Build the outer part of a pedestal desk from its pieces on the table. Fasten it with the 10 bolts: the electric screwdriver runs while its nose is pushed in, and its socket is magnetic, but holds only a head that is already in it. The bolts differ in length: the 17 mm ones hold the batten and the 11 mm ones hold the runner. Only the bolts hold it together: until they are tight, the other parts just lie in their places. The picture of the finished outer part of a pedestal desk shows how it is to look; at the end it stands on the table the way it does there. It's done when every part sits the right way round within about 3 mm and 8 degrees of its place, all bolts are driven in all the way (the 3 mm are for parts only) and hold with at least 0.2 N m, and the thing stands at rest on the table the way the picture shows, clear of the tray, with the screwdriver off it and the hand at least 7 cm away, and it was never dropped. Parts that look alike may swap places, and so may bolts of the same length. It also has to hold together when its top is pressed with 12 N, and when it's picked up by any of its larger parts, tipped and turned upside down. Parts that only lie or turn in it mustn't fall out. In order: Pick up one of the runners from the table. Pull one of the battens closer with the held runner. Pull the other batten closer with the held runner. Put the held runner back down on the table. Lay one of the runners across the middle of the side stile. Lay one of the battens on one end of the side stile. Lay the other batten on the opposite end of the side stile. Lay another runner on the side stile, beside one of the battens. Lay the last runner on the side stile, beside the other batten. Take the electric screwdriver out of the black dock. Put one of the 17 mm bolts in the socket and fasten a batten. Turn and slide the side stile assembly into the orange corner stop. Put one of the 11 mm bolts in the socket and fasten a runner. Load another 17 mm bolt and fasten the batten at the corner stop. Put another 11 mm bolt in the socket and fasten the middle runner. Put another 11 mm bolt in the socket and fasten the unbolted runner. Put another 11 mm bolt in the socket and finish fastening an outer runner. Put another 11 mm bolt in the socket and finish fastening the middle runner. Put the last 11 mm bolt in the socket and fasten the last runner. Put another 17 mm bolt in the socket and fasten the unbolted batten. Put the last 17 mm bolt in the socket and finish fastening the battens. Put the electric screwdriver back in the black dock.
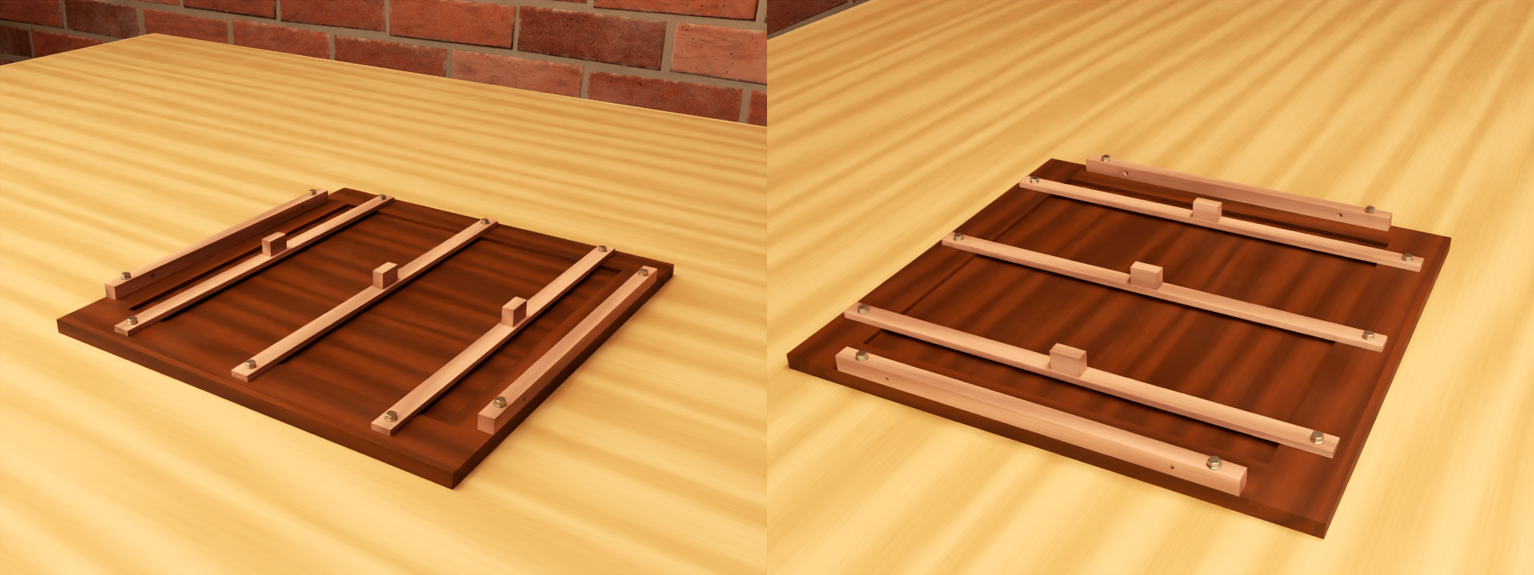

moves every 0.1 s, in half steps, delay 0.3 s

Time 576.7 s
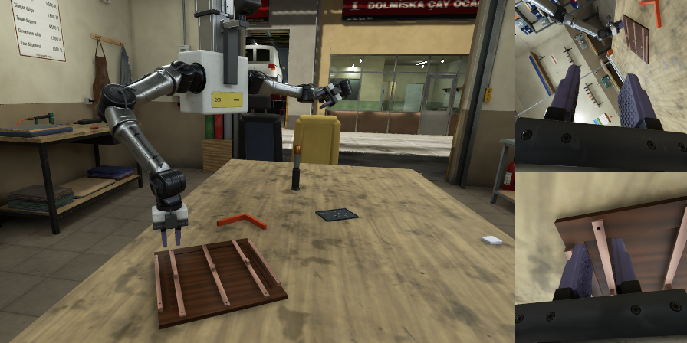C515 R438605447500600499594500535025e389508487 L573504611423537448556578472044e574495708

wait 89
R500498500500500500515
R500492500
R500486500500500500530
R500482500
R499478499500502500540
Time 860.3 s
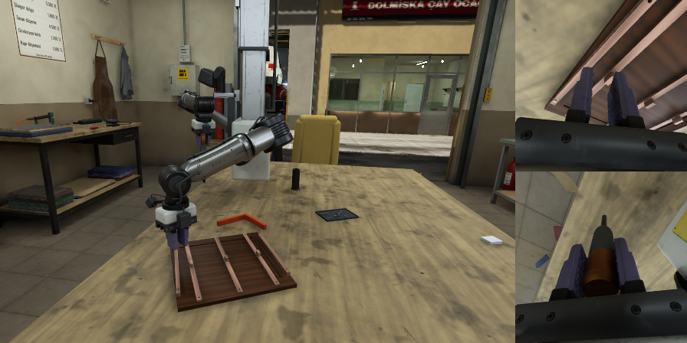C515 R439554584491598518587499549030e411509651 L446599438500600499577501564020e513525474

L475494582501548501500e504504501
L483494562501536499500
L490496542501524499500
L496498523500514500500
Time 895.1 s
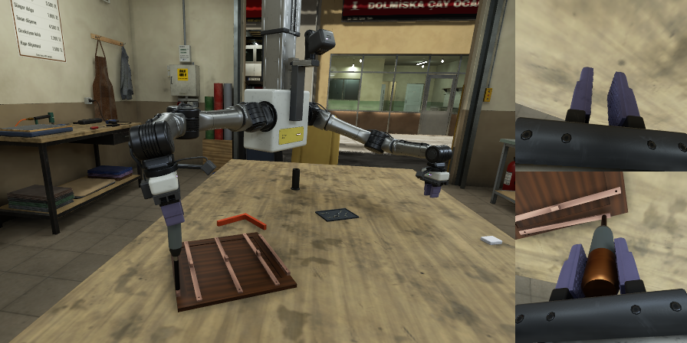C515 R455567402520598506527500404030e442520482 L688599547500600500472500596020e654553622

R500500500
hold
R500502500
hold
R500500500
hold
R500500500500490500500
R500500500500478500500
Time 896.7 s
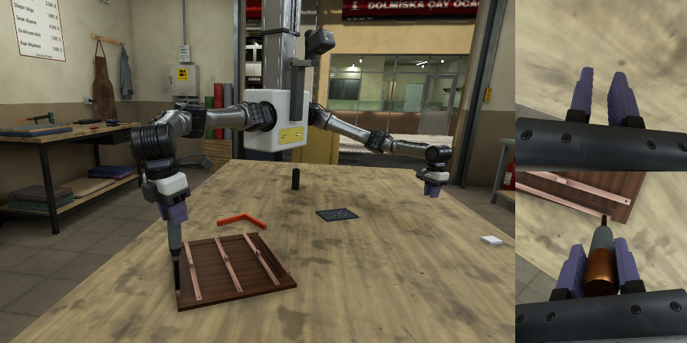C515 R455567403512598517582500443030e450518477 L688599547500600500472500596020e654553622

R497500500499406499500
R497500500499408499500
R496500499500408500500
R497500497501408499500
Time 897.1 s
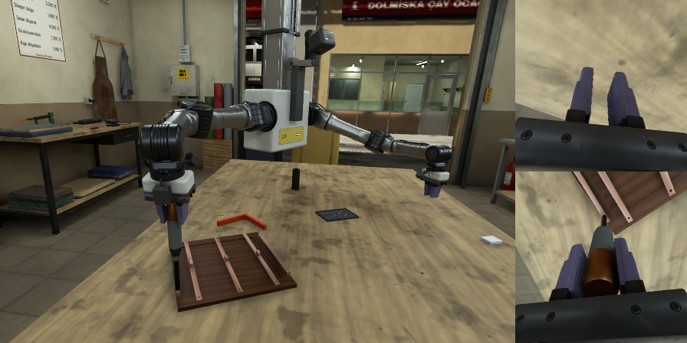C515 R454567403499598520600500506030e453517475 L688599548500600500472500596020e654553622

R496500496501408499500
R497500497501408499500
R497500497500408500500
R497500497500408500500
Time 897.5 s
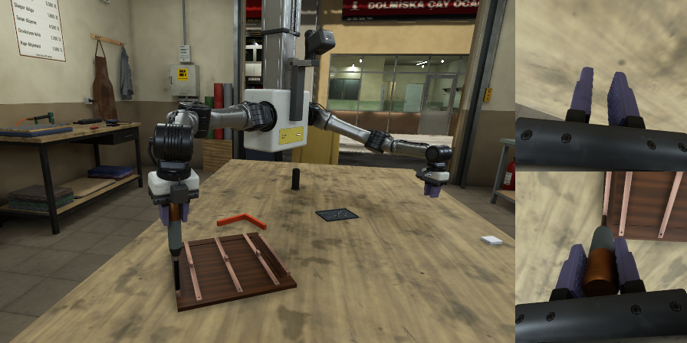C515 R453567403487598516575499566030e451518477 L688599547500600500472500596020e654553622

R497500497500408500500
R498500496500408500500
R500500497500408500500
R500500497500408500500
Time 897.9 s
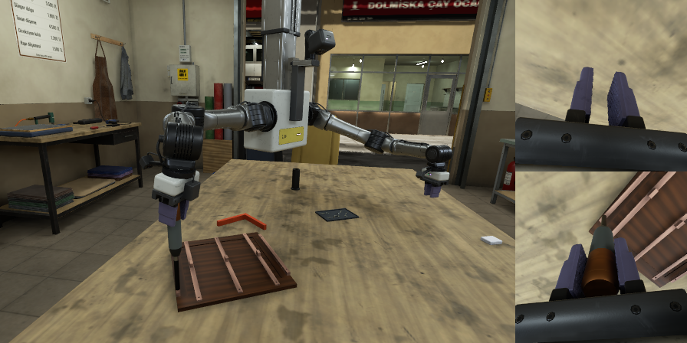C515 R453567402480598504519499598030e445519480 L688599548500600500472500596020e654553622

R501500496500406500500
R501500496500406500500
R501500499500408500500e477518517
R501500499500408500500
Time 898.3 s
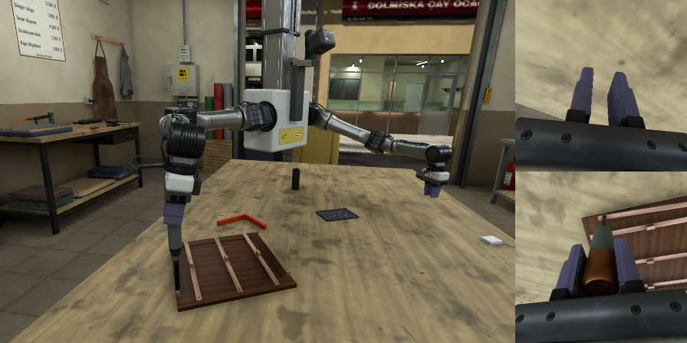C515 R453567402482598491454500589030e439521484 L688599548500600500472500596020e654553622

R501500499500418500500
R501502499500432500500
R503502500501450501500e495510506
R503500500500462503500 Le499494499
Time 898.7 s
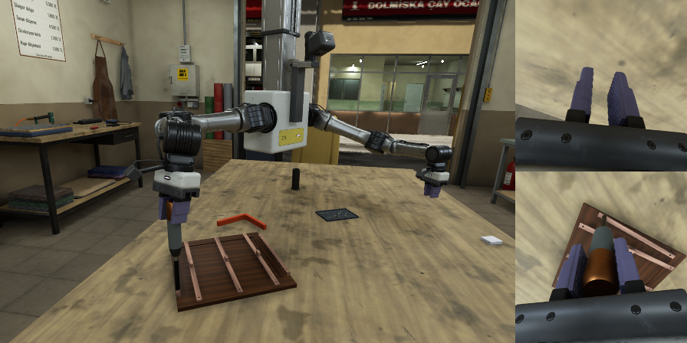C515 R453567401491598482410500544030e434524488 L688599548500600500472500596020e654553622

R500500500499478501500e497506503
R499500501500492500500 Le499492499
R499500499e501512499
Le499492499
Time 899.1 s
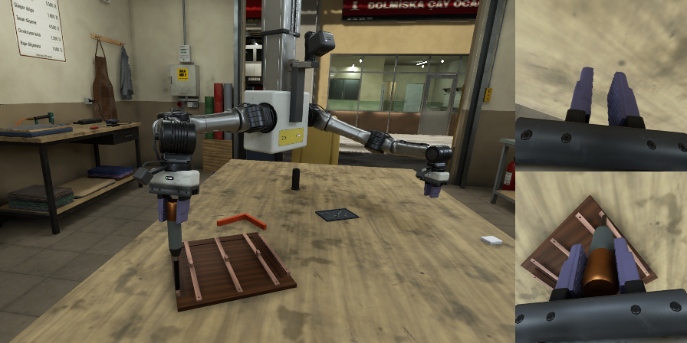C515 R454567401496598480401500517030e433524489 L688598548501600500472500596020e654553622

R500500500e500510500
Le499492499
Re500510500
Le499492499
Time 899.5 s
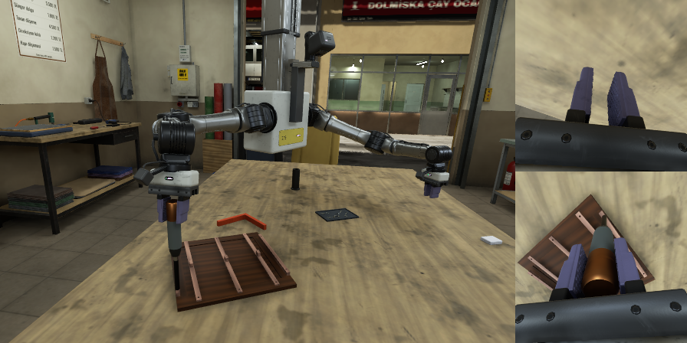C515 R454567401496598481401500517030e433524488 L688598547501600500472500596020e654553622

Re500510500
Le499492499
Re500510500
Le499492499
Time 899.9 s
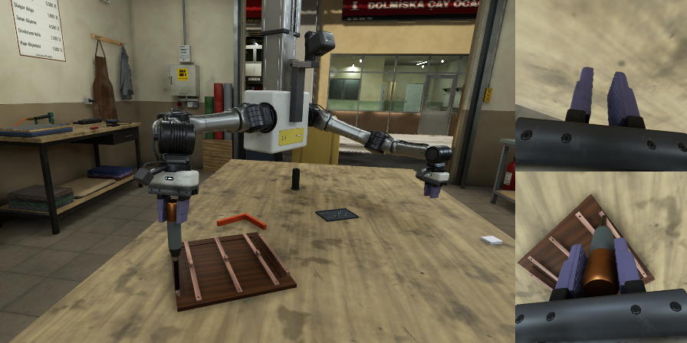C515 R454567401496598481401500517030e433524489 L688598547500600500472500596020e654553622

Re500510500
Le499492499
Re500512500
Le499492499
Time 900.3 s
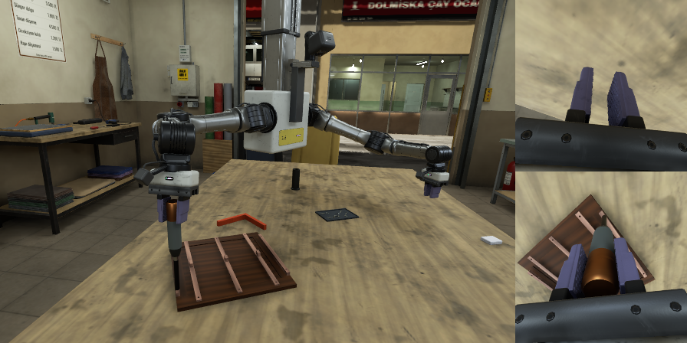C515 R454567401496598481401500517030e433524489 L688598547500600500472500596020e654553622

Re500510500
Le499490499
Re500510500
Le500492500
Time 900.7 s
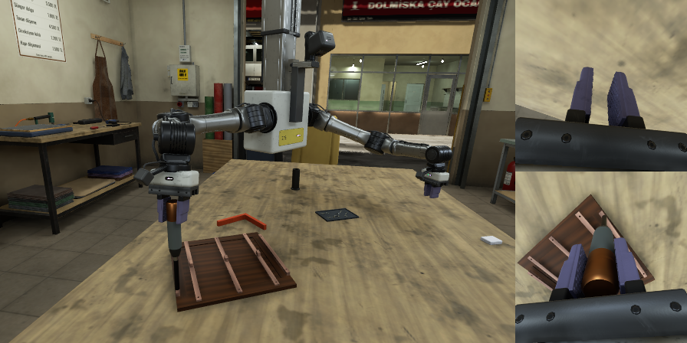C515 R454567401496598481401500517030e433524489 L688598547501600500472500596020e654553622

Re500512500
Le499492499
Re500508500
Le499492499
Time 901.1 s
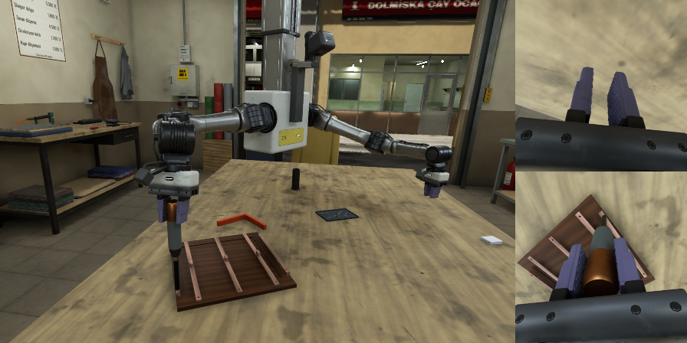C515 R454567401496598481401500517030e433524489 L688598547500600500472500596020e654553622

Re500510500
hold
hold
hold
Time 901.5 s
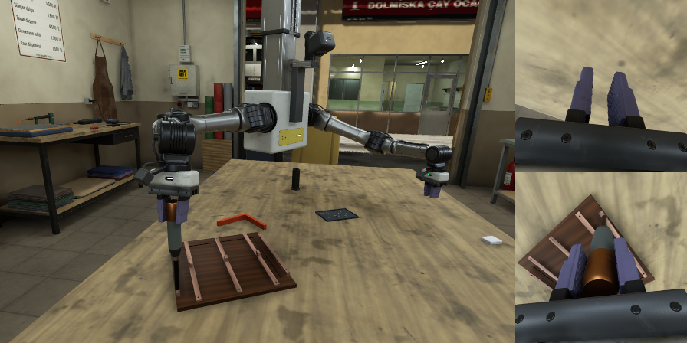C515 R454567401496598481401500517030e433524489 L688598547500600500472500596020e654553622

hold
hold
hold
hold
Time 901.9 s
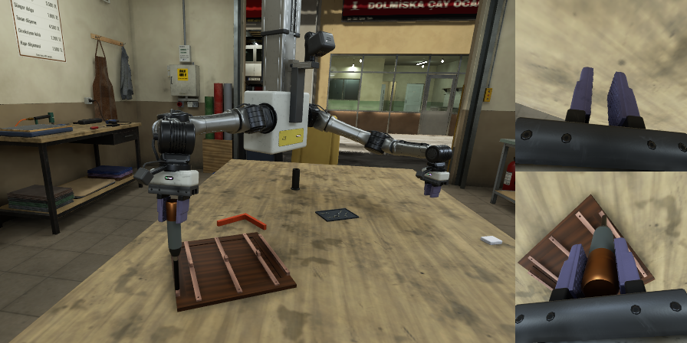C515 R454567401496598481401500517030e433525488 L688599547500600500472500596020e654554622

hold
hold
hold
hold
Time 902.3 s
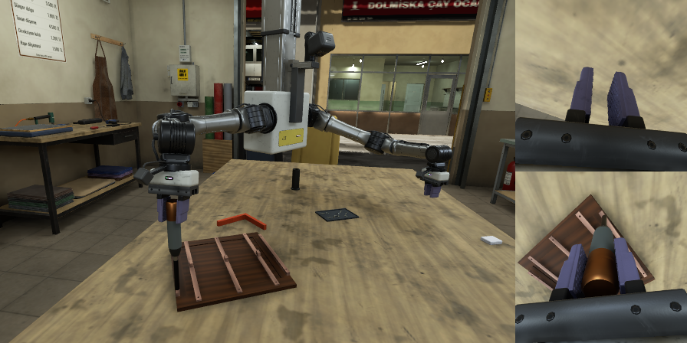C515 R454567401496598481401500517030e433525488 L688599547500600500472500596020e654554622

hold
hold
hold
hold
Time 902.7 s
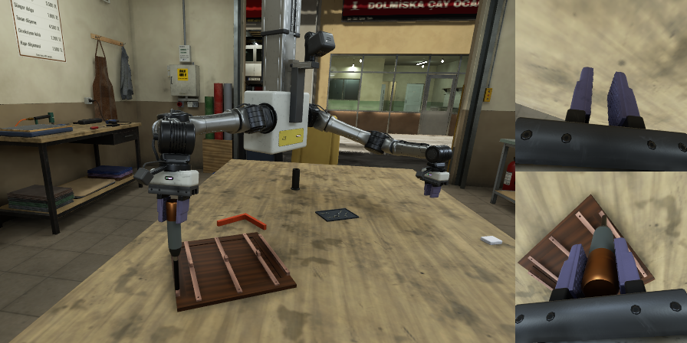C515 R454567401496598481401500517030e433525488 L688599547500600500472500596020e654554622

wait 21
R503500500499500501500
R506500500499500504500
R521500497501500514500
R538500493504500525500
R553504491506500535500
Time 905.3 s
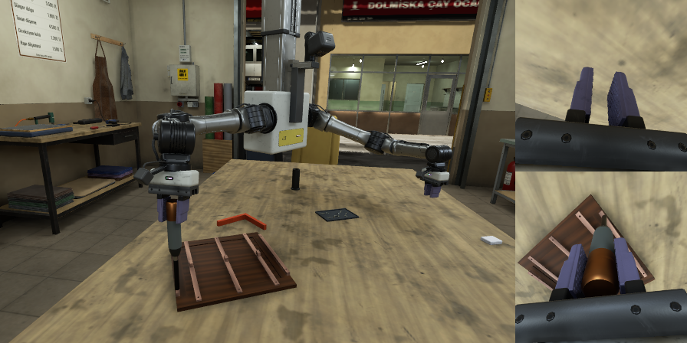C515 R454567401496598481401499517030e433525488 L688599547500600500472500596020e654554622

R555508490505500537500
R555510490505500537500
R555514490506500535500
R555516490505500537500
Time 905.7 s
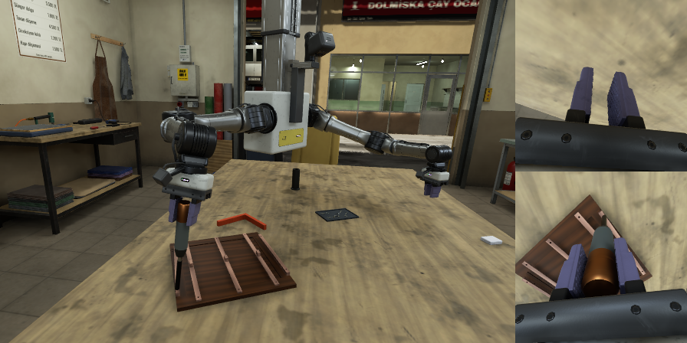C515 R463568399477596484403480516030e443522481 L688599548500600500472500596020e654554622

R552518490505500534500
R536506492503500524500
R515490498502500513500
R503484500
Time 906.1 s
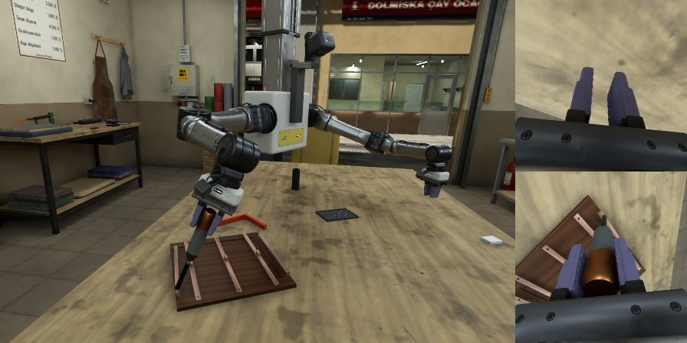C515 R473571397453588488412455515030e458520473 L688599548500600500472500596020e654554622

hold
hold
hold
R500498500
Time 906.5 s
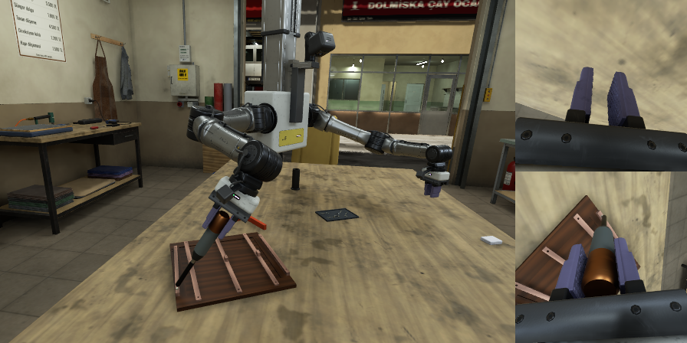C515 R477570397446584489416448515030e461520472 L688599548500600500472500596020e654554622

hold
hold
hold
R500494500499502499500
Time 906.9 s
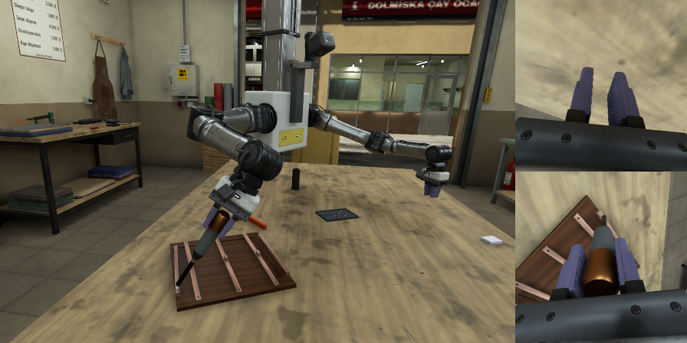C515 R477570397446584489416448515030e461520472 L688599548500600500472500596020e654554622

R501488501496506499500
R499482507490516496500
R498478511483528493500
R494474519475544489500
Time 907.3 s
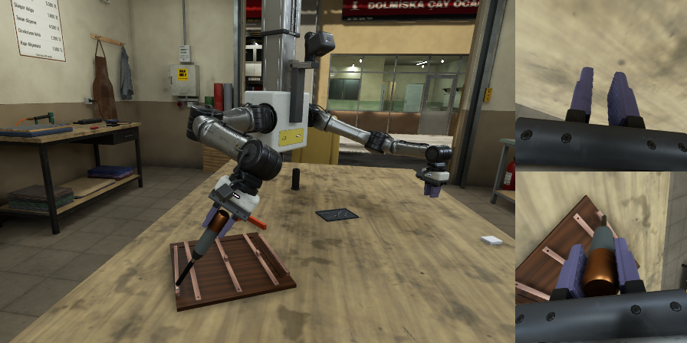C515 R477570397447584489416449516030e460520472 L688599548500600500472500596020e654554622

R494472524468558485500
R493472529462568482500
R492476530458574481500
R491478532459580480500
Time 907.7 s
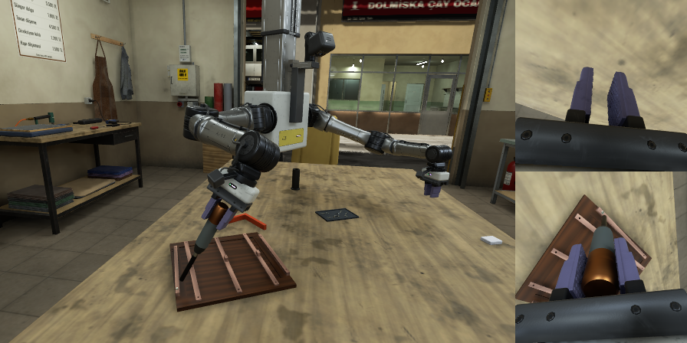C515 R476565400450586489420458543030e455520474 L688599548500600500472500596020e654554622

R491480532460580478500
R490482529462582480500
R492484525462582480500
R491484522465582479500
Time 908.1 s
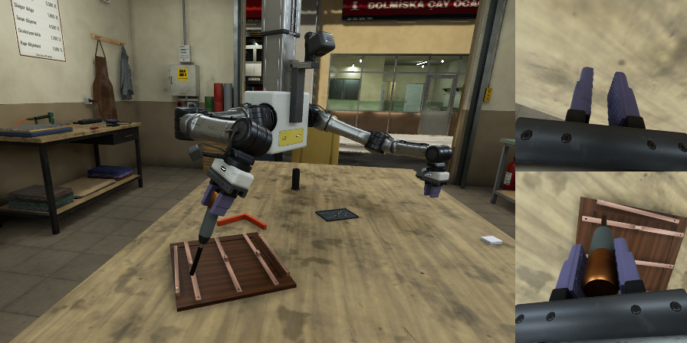C515 R475560407456589489452487587030e446521479 L688599548500600500472500596020e654554622

R490484520466582478500
R490486518469584478500
R490488515470584479500
R489488512472584478500
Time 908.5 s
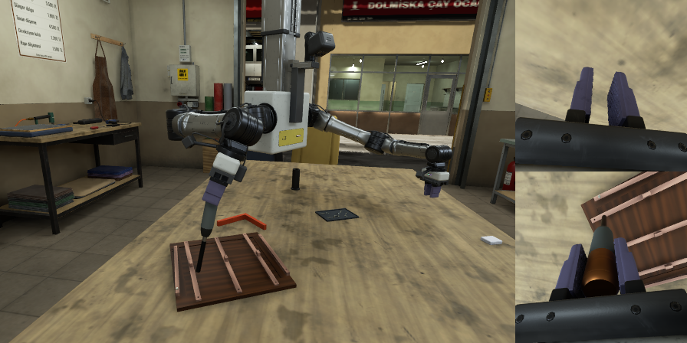C515 R473557412463592488508516598030e440522483 L688599548500600500472500596020e654554622

R488488511472584478500e480512517
R488490508475586477500
R488494505477586477500
R487494502477586477500
